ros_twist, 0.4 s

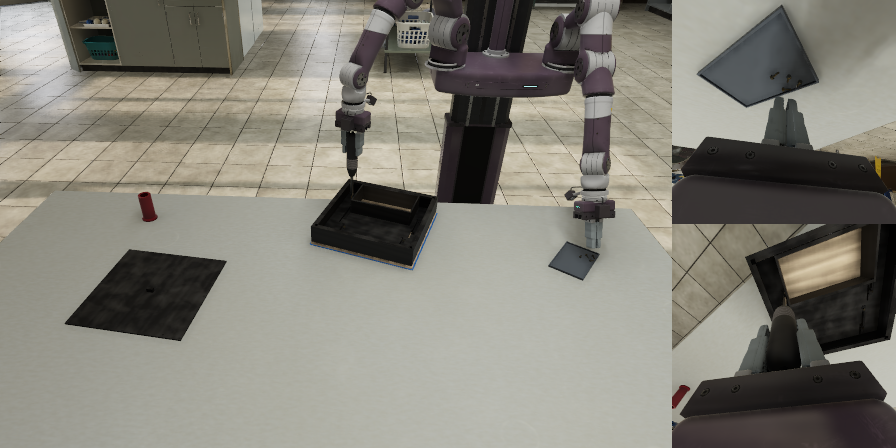R 337 -480 229, 0 0 -100, 44 90 0, 35. L 542 212 57, 43 8 -90, -19 98 0, 4. Base. Camera 1685 -453 877, -82 -5 -56, -6 100 0

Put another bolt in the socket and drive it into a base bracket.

right_twist: {linear: {x: 0.001, y: 0.005, z: -0.076}, angular: {x: 0.00, y: 0.00, z: 0.00}}
right_gripper: {position: 0.025}
left_twist: {linear: {x: 0.001, y: 0.001, z: -0.022}, angular: {x: 0.00, y: 0.00, z: 0.01}}
left_gripper: {position: 0.007}
cmd_vel: {linear: {x: 0.000, y: 0.000}, angular: {z: 0.000}}
